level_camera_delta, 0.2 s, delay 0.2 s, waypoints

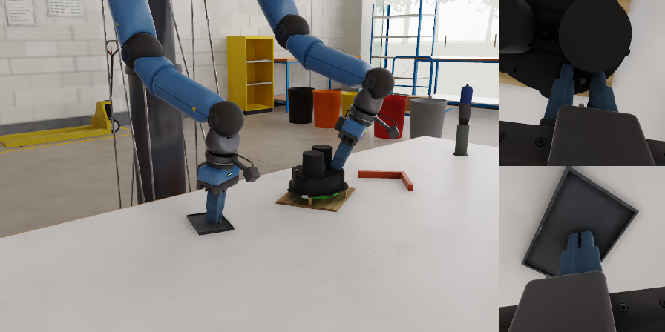R -83 372 988, -15 98 10, 49 -1 87, 2. L 224 303 1183, -37 91 17, 42 0 91, 20. Base. Camera 389, 0 25 97, 100 1 0

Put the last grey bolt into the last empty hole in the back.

R499502501501500500498 L500501500499500499491 B500499500
